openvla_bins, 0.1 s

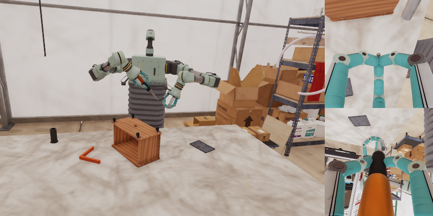R -107 -142 1397, 63 63 45, -7 -53 84, 22, tips 0 -21 144, 17 9 144, -15 8 144. L 27 -3 1483, -50 86 11, -79 -51 35, 0, tips 0 7 132, 7 -5 132, -7 -4 133. Base. Camera 705, 6 -95 -31

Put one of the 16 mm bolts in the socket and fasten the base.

128 128 128 128 128 128 13 128 128 128 128 128 128 128 128 128 126 126 128 124 133 130 0 128 128 128 128 128 128 128 128 128 128 128 128
